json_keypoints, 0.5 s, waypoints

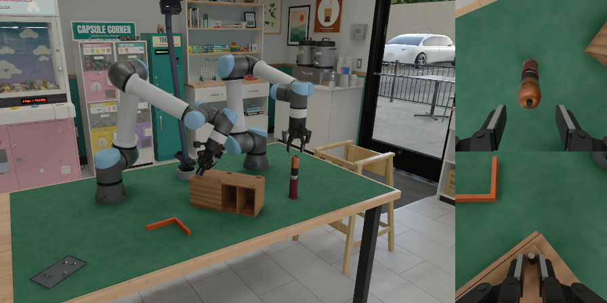R 335 -79 168, -4 -52 -85, -100 0 5, 15. L 492 332 249, 0 -1 -100, -34 -94 0, 55. Camera 1676 -737 758, -81 48 -32, 51 86 0
{"right": {"points": [340.0, -16.1, 270.1, 352.6, -78.5, 167.0, 318.1, -78.6, 168.6]}, "left": {"points": [491.7, 332.8, 369.3, 479.3, 296.8, 249.4, 504.8, 367.5, 249.1]}}

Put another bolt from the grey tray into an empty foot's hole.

{"right": {"points": [340.2, -16.5, 278.6, 352.7, -79.0, 175.5, 318.4, -79.1, 177.1]}, "left": {"points": [491.7, 332.7, 369.4, 479.3, 296.7, 249.6, 504.8, 367.4, 249.2]}}
